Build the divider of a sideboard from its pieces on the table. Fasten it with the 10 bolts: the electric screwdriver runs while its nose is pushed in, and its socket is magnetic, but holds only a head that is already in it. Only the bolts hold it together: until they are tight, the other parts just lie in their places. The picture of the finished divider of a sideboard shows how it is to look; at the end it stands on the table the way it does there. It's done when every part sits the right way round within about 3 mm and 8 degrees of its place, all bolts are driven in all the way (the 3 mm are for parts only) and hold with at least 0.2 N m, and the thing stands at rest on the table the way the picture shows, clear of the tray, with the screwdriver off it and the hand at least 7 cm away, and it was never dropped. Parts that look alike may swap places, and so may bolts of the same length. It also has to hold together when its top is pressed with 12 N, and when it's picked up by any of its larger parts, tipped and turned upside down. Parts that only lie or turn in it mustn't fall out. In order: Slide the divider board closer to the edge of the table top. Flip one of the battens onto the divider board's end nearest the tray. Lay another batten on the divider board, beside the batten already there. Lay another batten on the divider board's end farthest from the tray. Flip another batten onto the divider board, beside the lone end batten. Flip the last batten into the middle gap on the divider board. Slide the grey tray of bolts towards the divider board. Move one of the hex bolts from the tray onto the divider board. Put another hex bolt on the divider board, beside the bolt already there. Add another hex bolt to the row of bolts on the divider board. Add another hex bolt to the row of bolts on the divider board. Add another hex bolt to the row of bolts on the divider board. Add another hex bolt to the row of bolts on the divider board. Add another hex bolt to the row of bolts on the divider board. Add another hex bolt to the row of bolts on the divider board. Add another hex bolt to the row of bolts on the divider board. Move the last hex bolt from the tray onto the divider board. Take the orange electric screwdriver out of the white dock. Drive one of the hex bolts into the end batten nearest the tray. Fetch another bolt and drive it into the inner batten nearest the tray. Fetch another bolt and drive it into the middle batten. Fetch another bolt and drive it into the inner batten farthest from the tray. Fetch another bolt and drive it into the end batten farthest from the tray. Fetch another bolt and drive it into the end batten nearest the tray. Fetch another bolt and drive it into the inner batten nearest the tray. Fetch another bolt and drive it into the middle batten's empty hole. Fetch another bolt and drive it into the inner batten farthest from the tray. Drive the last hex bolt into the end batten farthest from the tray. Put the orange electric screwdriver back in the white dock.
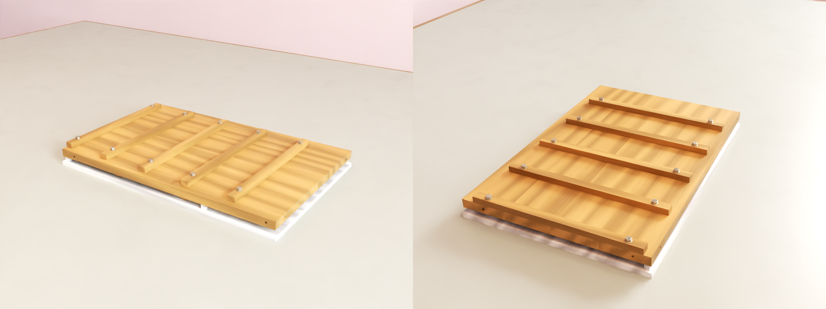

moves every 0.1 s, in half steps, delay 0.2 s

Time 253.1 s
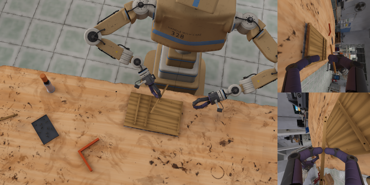C568 R542907402555537425480593531003t500489630i500509630e451863473 L583906390409531473468405500019t500519630i500482631e696861429

R568484488473480478500e540548464 L479492508500506527500
R563486488477480480500 L480492505501504524500e479534493
R553488489481484485500 L484494504501504520500
R538490494485488488500 L488494504499502516500
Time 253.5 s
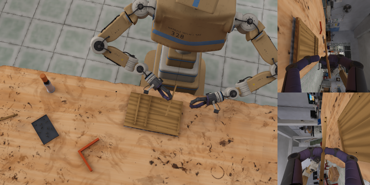C568 R557903399570513430492599510003t500489630i500509629e459874467 L578903391404512476488401501019t500519630i500482631e693870429

R521494498492492493500 L491496505500502509500
R510496502496498497500i500495498 L495496503500500504500
hold
R501498502499500498500
